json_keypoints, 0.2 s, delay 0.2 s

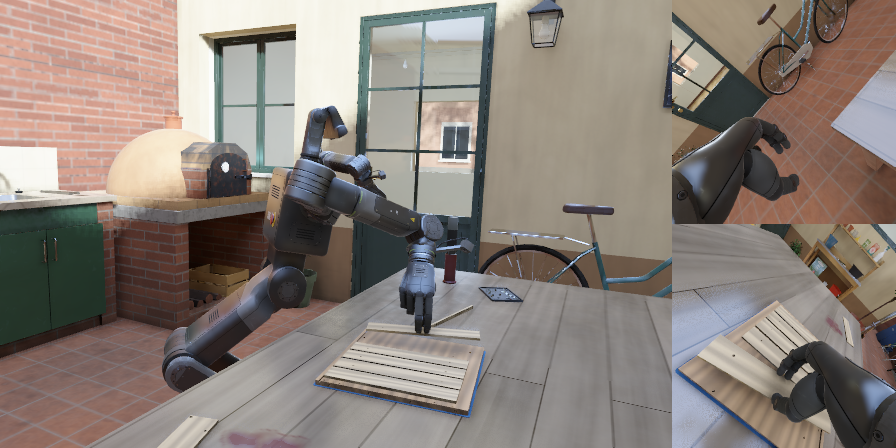R 182 -616 822, 1 0 -100, -50 -87 0, 27, tips 15 27 124, 23 68 125, 6 70 125, -10 43 56, -22 42 51. L 396 252 954, -1 0 -100, -87 -50 1, 39, tips 15 -20 124, 24 -74 126, 6 -74 126, -10 -40 66, -21 -39 60. Base. Camera -321 -1600 1198, 28 95 -14, 96 -28 3
{"right": {"points": [181.1, -615.7, 942.4, 193.7, -595.2, 822.4, 170.3, -636.2, 822.3], "thumb": [14.6, 27.1, 123.6], "index": [23.4, 68.2, 124.7], "middle": [6.0, 70.5, 125.3], "ring": [-10.2, 43.0, 56.0], "little": [-22.1, 41.9, 50.7]}, "left": {"points": [396.8, 252.1, 1074.4, 370.0, 237.6, 954.6, 421.5, 267.2, 954.3], "thumb": [15.2, -19.7, 124.4], "index": [23.8, -74.1, 125.7], "middle": [6.5, -74.0, 125.5], "ring": [-9.6, -40.4, 65.9], "little": [-21.5, -39.2, 59.6]}, "base": [0.0, 0.0, 0.000]}

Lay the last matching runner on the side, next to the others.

{"right": {"points": [158.7, -622.8, 941.3, 168.0, -609.9, 821.2, 148.3, -635.8, 821.3], "thumb": [16.6, 39.8, 119.8], "index": [23.0, 63.9, 123.7], "middle": [5.6, 63.0, 122.9], "ring": [-10.3, 43.2, 55.8], "little": [-21.8, 41.9, 50.6]}, "left": {"points": [396.8, 252.1, 1074.3, 369.8, 237.6, 954.5, 421.4, 267.1, 954.1], "thumb": [14.9, -19.0, 124.8], "index": [23.8, -74.3, 125.7], "middle": [6.4, -73.9, 125.6], "ring": [-9.6, -39.9, 66.6], "little": [-21.6, -39.7, 59.0]}, "base": [0.0, 0.1, 0.000]}
